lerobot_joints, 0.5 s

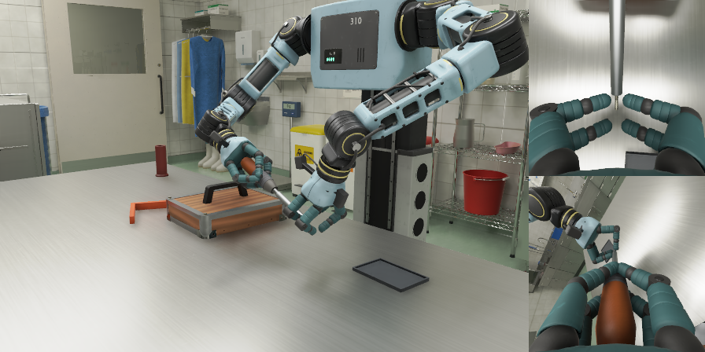R joints 35 26 -57 85 -80 48 -105, 463 63 139, 2 90 -44, 58 -37 -72, 0, tips 21 -3 129, 19 6 130, -19 5 130, -19 -4 129. L joints 72 55 -104 89 105 -48 23, 463 211 60, 0 -42 -91, -100 1 0, 12, tips 19 14 109, 19 -14 109, -19 -13 109, -19 14 109. Torso joints 748. Base. Camera 1093 836 366, -62 -75 -22, -77 64 -1
{"right_j1.pos": 35.0, "right_j2.pos": 26.3, "right_j3.pos": -56.9, "right_j4.pos": 84.7, "right_j5.pos": -80.0, "right_j6.pos": 47.6, "right_j7.pos": -105.4, "right_grip.pos": 0, "right_thumb_x.pos": 20.5, "right_thumb_y.pos": -3.1, "right_thumb_z.pos": 129.3, "right_index_x.pos": 18.6, "right_index_y.pos": 6.4, "right_index_z.pos": 130.0, "right_middle_x.pos": -18.6, "right_middle_y.pos": 5.2, "right_middle_z.pos": 129.7, "right_ring_x.pos": -18.6, "right_ring_y.pos": -4.4, "right_ring_z.pos": 129.0, "left_j1.pos": 71.6, "left_j2.pos": 55.1, "left_j3.pos": -104.1, "left_j4.pos": 89.4, "left_j5.pos": 104.5, "left_j6.pos": -48.1, "left_j7.pos": 22.9, "left_grip.pos": 11, "left_thumb_x.pos": 18.6, "left_thumb_y.pos": 13.9, "left_thumb_z.pos": 109.2, "left_index_x.pos": 18.6, "left_index_y.pos": -14.1, "left_index_z.pos": 109.1, "left_middle_x.pos": -18.6, "left_middle_y.pos": -13.4, "left_middle_z.pos": 109.3, "left_ring_x.pos": -18.6, "left_ring_y.pos": 13.5, "left_ring_z.pos": 109.4, "t1.pos": 748.5, "forward.pos": 0.0, "left.pos": 0.0, "turn_left.pos": 0.0}

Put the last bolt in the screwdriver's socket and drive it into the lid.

{"right_j1.pos": 35.0, "right_j2.pos": 26.4, "right_j3.pos": -56.9, "right_j4.pos": 84.8, "right_j5.pos": -80.0, "right_j6.pos": 47.6, "right_j7.pos": -105.4, "right_grip.pos": 0, "right_thumb_x.pos": 18.2, "right_thumb_y.pos": 19.4, "right_thumb_z.pos": 114.0, "right_index_x.pos": 18.6, "right_index_y.pos": -26.3, "right_index_z.pos": 105.4, "right_middle_x.pos": -18.6, "right_middle_y.pos": -26.8, "right_middle_z.pos": 105.3, "right_ring_x.pos": -18.6, "right_ring_y.pos": 25.7, "right_ring_z.pos": 105.9, "left_j1.pos": 73.1, "left_j2.pos": 57.6, "left_j3.pos": -103.4, "left_j4.pos": 91.7, "left_j5.pos": 104.7, "left_j6.pos": -50.1, "left_j7.pos": 23.0, "left_grip.pos": 11, "left_thumb_x.pos": 18.6, "left_thumb_y.pos": 14.1, "left_thumb_z.pos": 109.2, "left_index_x.pos": 18.6, "left_index_y.pos": -14.7, "left_index_z.pos": 109.0, "left_middle_x.pos": -18.6, "left_middle_y.pos": -13.6, "left_middle_z.pos": 109.3, "left_ring_x.pos": -18.6, "left_ring_y.pos": 13.8, "left_ring_z.pos": 109.4, "t1.pos": 748.6, "forward.pos": 0.0, "left.pos": 0.0, "turn_left.pos": 0.0}
